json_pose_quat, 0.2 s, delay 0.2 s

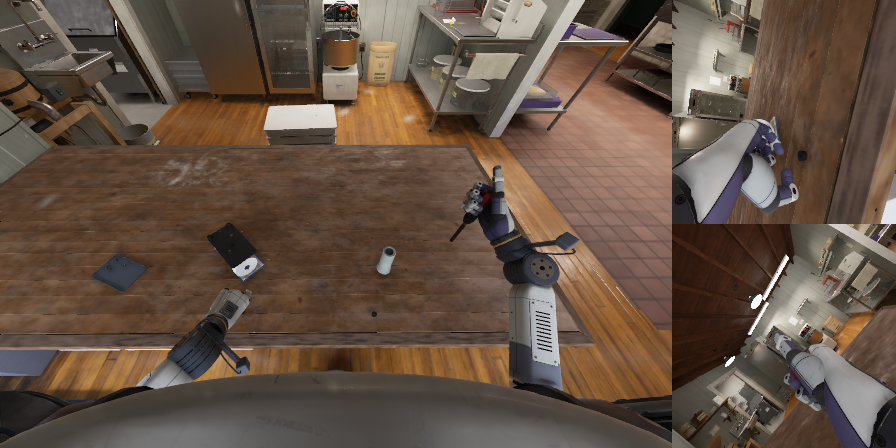R 513 -293 333, 44 87 21, 87 -47 16, 0, tips 68 94 80, 22 40 75, 5 33 61, -12 30 58, -27 40 69. L 338 300 28, 29 44 -85, -87 49 -4, 12, tips 18 -28 106, 18 -66 108, 6 -44 75, -10 -41 66, -22 -39 59. Base. Head 0 52. Camera 125 0 699, 61 0 -79, 0 -100 0
{"right": {"position": [0.513, -0.293, 0.333], "rotation": [0.353, -0.508, -0.372, -0.692], "gripper": 0.000, "thumb": [0.068, 0.094, 0.080], "index": [0.022, 0.040, 0.075], "middle": [0.005, 0.033, 0.061], "ring": [-0.012, 0.030, 0.058], "little": [-0.027, 0.040, 0.069]}, "left": {"position": [0.338, 0.300, 0.028], "rotation": [0.246, -0.491, 0.827, 0.123], "gripper": 0.012, "thumb": [0.018, -0.028, 0.106], "index": [0.018, -0.066, 0.108], "middle": [0.006, -0.044, 0.075], "ring": [-0.010, -0.041, 0.066], "little": [-0.022, -0.039, 0.059]}, "base": [0.000, 0.000, 0.000], "head": [-0.001, 0.909]}

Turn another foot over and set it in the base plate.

{"right": {"rotation": [0.352, -0.509, -0.372, -0.692], "thumb": [0.065, 0.096, 0.080], "index": [0.022, 0.041, 0.072], "middle": [0.005, 0.035, 0.057], "ring": [-0.012, 0.032, 0.055], "little": [-0.028, 0.041, 0.069]}, "left": {"position": [0.338, 0.295, 0.020], "rotation": [0.373, -0.459, 0.782, 0.196], "middle": [0.006, -0.044, 0.074], "ring": [-0.010, -0.041, 0.065], "little": [-0.021, -0.039, 0.059]}, "head": [-0.002, 0.908]}
